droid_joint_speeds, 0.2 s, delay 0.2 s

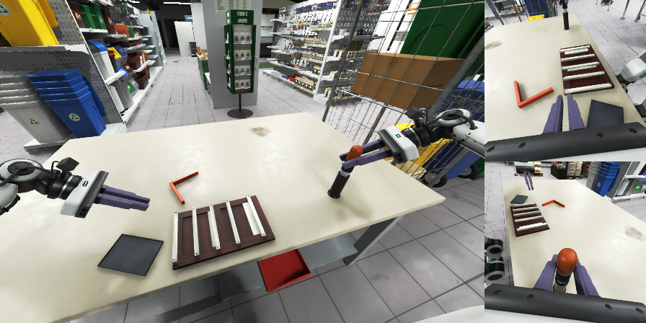R joints 46 80 -40 63 -50 82 -81, 488 -497 171, 41 65 -64, 85 -53 0, 36. L joints 63 47 -60 70 -64 77 -76, 547 186 101, 0 -75 -66, -100 0 0, 11. Torso joints 299. Base. Head -16 38. Camera 153 -24 521, 76 -22 -61, -27 -96 0

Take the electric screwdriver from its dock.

[0.27, -0.01, 0.08, -0.01, -0.16, 0.23, 0.23, 1.00, 0.00, -0.01, 0.00, -0.01, 0.00, 0.00, 0.00, 0.91, 0.000, 0.000, 0.000, 0.00, 0.00, 0.00]
